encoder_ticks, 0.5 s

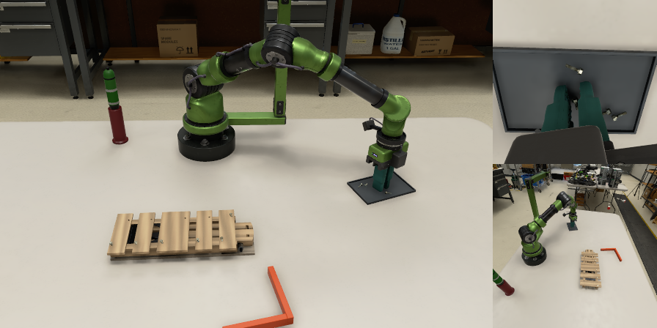R joints -41 55 39 79 -56 69 35, 221 464 15, 0 0 -100, 54 -84 0, 12. Camera 1177 86 723, -83 2 -56, 3 100 0
1580,2677,2487,2943,1413,2836,2448,12

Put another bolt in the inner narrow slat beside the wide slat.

1577,2684,2485,2931,1412,2841,2441,9
